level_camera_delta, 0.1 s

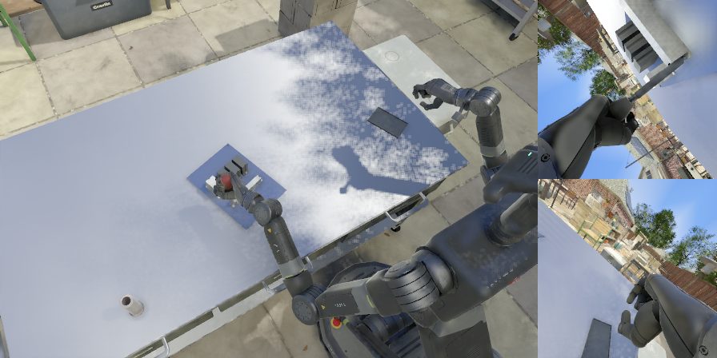R 569 988 900, -30 91 30, -64 -42 64, 5, tips 17 32 106, 18 62 108, 6 44 74, -10 41 66, -21 39 60. L -147 1090 588, -99 15 0, -1 -8 -100, 0, tips 35 -63 103, 20 -36 69, 6 -35 69, -9 -31 65, -22 -30 62. Base. Camera 1244, 4 87 50, 100 -4 0

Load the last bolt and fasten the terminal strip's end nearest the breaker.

R500500500500500500499t500500500i500500500m500500500r500500500l501501499 L500499500500500500500t499498499i500493487m500488491r499489491l499489485 B500500500
